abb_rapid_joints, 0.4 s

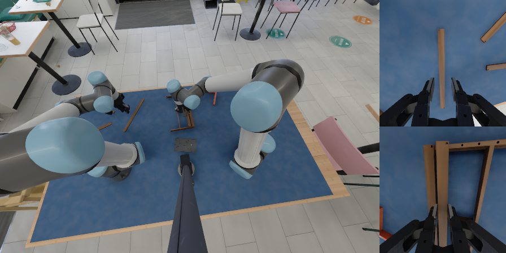R joints 38 19 114 125 101 36, 397 -47 54, 1 -23 -97, -5 97 -23, 18. L joints -13 -12 136 124 90 -39, 419 369 121, 0 1 -100, 44 90 1, 34. Camera -99 -8 843, 43 -6 -90, -13 -99 0
T_ROB_R: MoveAbsJ [37.6,18.8,113.6,124.9,100.6,35.6], vmax, fine, tool0;
T_ROB_R: g_MoveTo 17.6;
T_ROB_L: MoveAbsJ [-13.3,-12.0,135.9,124.2,90.2,-39.2], vmax, fine, tool0;
T_ROB_L: g_MoveTo 33.7;

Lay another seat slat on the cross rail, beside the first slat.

T_ROB_R: MoveAbsJ [37.6,19.5,114.0,126.0,100.6,35.6], vmax, fine, tool0;
T_ROB_R: g_MoveTo 7.7;
